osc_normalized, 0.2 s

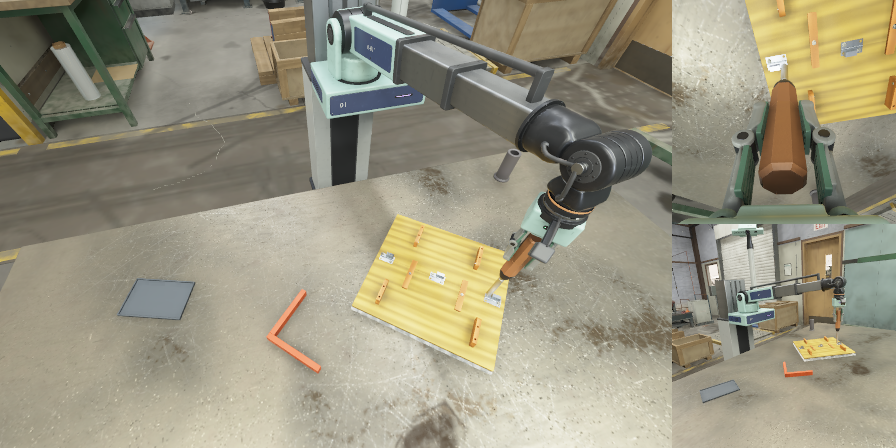R 814 84 185, 0 -1 -100, -77 -63 1, 27. Base. Camera 1029 -334 670, -61 16 -77, 26 96 -1

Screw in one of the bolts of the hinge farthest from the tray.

[0.001, -0.015, 0.000, 0.000, 0.000, 0.000, 0.80, 0.000, 0.000, 0.000]
